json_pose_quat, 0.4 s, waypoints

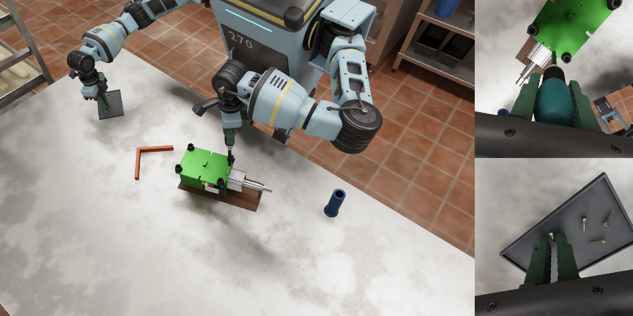R 429 -482 16, -6 11 -99, -88 -48 0, 9. L 404 142 279, 0 0 -100, -70 -71 0, 34. Base. Camera 914 551 1074, -47 -35 -81, -62 79 2
{"right": {"position": [0.429, -0.482, 0.016], "rotation": [0.033, -0.858, 0.510, 0.055], "gripper": 0.009}, "left": {"position": [0.404, 0.142, 0.279], "rotation": [0.000, 0.926, -0.378, 0.002], "gripper": 0.034}, "base": [0.000, 0.000, 0.000]}

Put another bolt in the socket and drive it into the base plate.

{"right": {"position": [0.429, -0.482, 0.015], "rotation": [0.032, -0.858, 0.510, 0.055], "gripper": 0.000}, "left": {"position": [0.404, 0.142, 0.280], "gripper": 0.001}}
